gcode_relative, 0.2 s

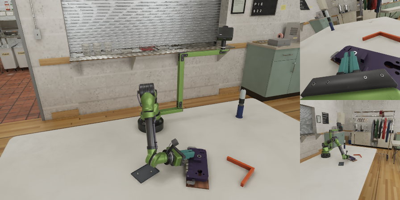R 394 87 51, -18 95 -24, 98 19 0, 6. Camera 1160 -344 725, -88 26 -40, 29 96 -2

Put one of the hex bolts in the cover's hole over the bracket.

G91 G1 X-0.3 Y0.0 Z-2.9 A0.0 B0.0 C0.0 S4.8
